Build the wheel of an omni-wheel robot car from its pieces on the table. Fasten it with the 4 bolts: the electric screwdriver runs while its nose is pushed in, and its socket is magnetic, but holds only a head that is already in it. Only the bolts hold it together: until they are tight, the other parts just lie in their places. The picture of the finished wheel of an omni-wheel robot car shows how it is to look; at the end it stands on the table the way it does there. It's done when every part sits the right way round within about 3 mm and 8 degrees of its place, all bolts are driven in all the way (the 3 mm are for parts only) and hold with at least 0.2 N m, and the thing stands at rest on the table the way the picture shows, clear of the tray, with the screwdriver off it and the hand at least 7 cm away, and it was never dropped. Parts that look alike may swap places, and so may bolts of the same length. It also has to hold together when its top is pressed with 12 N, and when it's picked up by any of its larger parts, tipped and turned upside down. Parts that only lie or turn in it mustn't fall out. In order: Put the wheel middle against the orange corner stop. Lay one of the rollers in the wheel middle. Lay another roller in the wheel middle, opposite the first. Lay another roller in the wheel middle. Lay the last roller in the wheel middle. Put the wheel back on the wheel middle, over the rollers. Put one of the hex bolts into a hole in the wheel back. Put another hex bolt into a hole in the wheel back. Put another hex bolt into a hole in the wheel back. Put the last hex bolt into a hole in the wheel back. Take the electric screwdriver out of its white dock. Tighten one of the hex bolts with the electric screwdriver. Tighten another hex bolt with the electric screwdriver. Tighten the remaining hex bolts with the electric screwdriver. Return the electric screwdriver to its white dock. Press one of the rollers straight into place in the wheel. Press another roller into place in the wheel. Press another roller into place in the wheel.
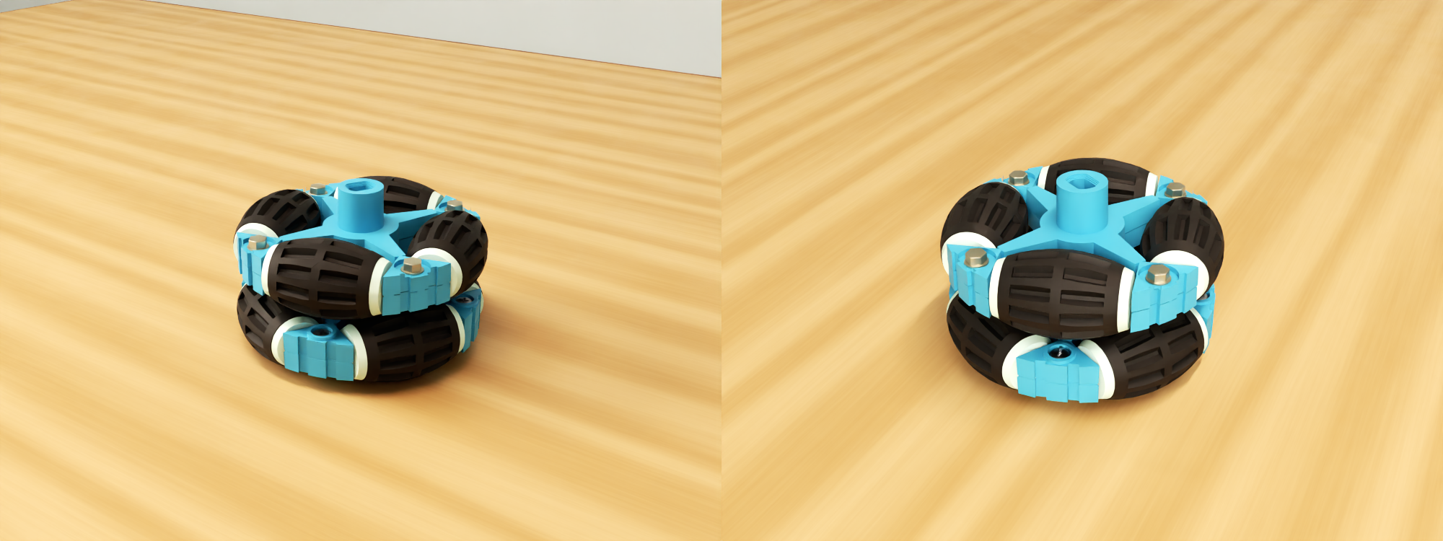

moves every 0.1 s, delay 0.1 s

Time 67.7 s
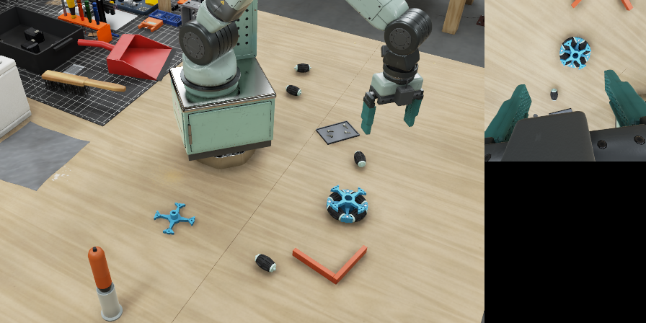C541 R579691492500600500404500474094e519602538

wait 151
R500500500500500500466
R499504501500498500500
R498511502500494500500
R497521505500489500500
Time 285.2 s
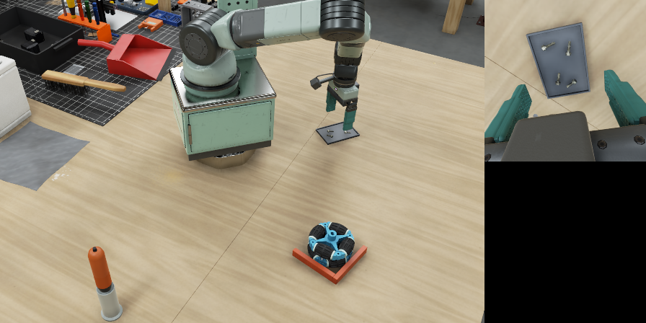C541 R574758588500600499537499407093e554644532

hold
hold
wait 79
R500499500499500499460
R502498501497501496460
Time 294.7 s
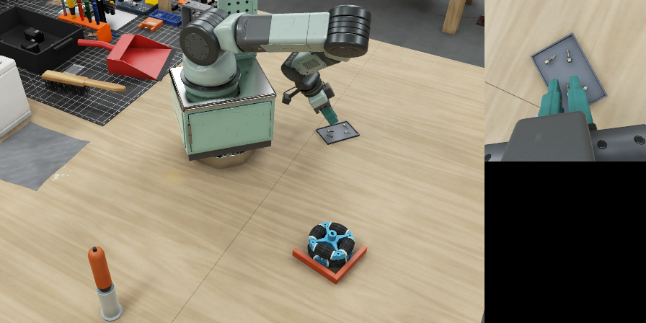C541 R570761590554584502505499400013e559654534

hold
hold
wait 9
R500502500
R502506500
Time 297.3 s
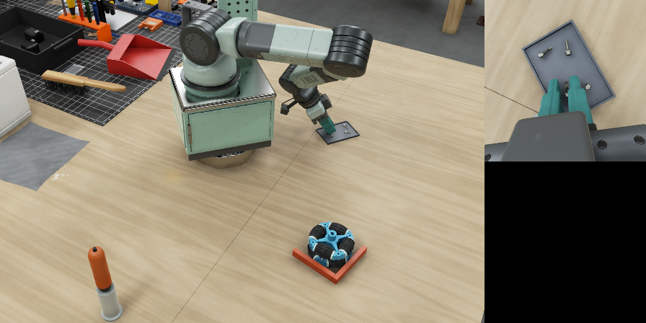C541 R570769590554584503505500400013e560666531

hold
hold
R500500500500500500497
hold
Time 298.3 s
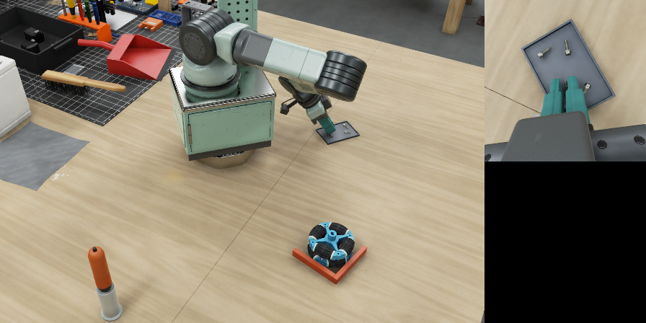C541 R569769590554584503505500400008e555677521

hold
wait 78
R500496499
R500488498
R502480489495497502500
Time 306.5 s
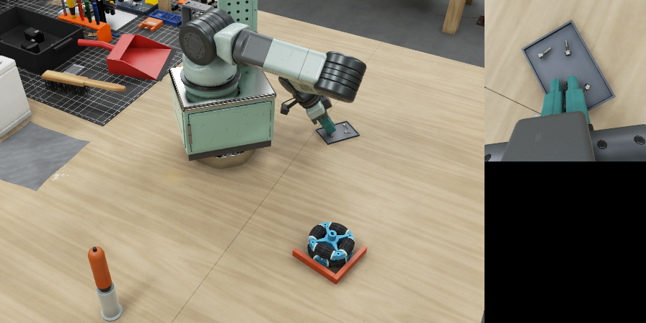C541 R570769590554584503505500400008e555676521

R506475476489493504500
R509475464484489506500
R510477454480486508500
R510480448478484510500
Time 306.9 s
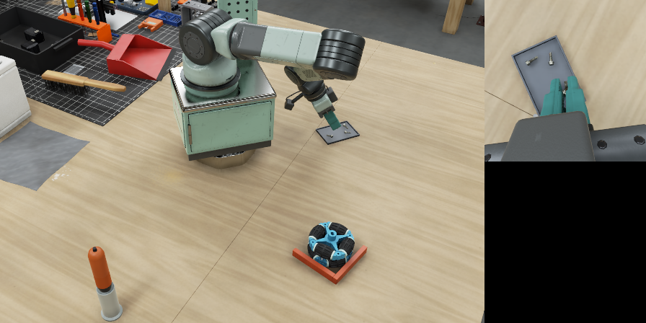C541 R571760583551586498512490401008e552658520

R509481447479484511500e479439514
R506483446479484512500
R502487447479484512500
R497489445480483514500
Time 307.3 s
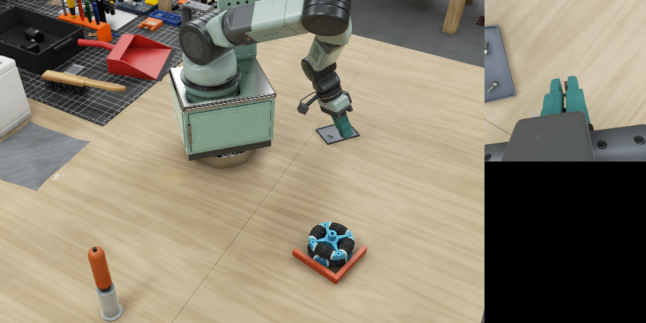C541 R575751558539589479541462417008e543632524

R494490444480483515500
R492491445481484515500
R490492445482484516500
R486494446483484517500
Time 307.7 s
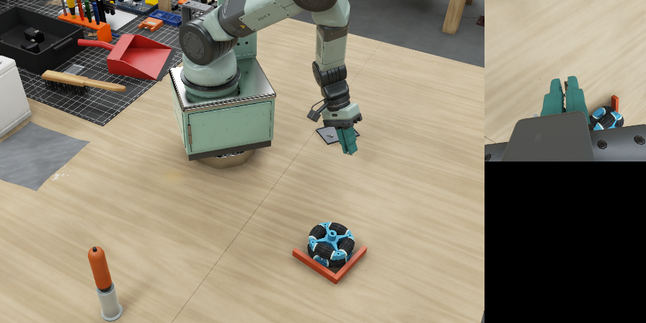C541 R573747534528588461568453443008e538621529

R481497444482484519500
R477500446482484520500
R475502449483484520500
R473503451484485521500
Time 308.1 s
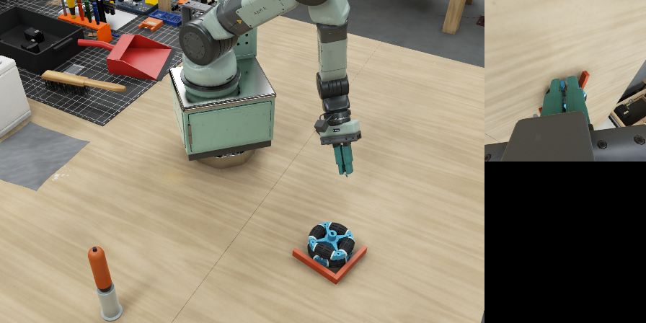C541 R566746514518583447587462469008e536619530

R470505452485486522500
R473510457487488520500e513519494
R477516462489490517500
R486519474493493511500
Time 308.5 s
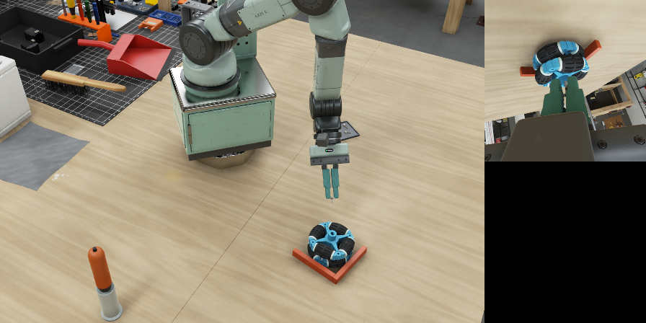C541 R553748490505572431600490498008e540625527

R494518487497497505500
R499513495
R500507498
hold
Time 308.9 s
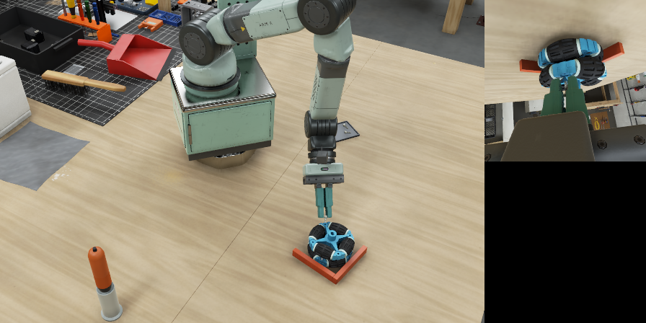C541 R549755483502568427600501504008e544634524

hold
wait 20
R501501501
R502504502
R502504502
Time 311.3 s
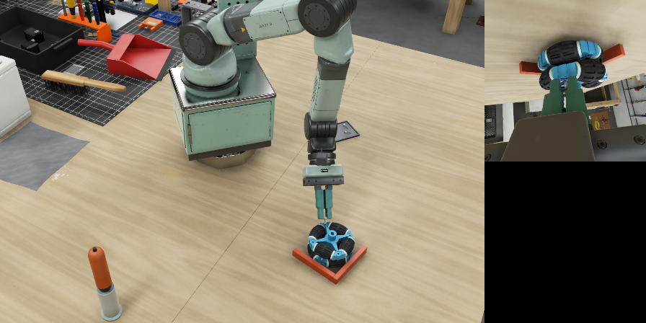C541 R549756483502568427600501504008e544634523

R501503501
R500502500
hold
hold
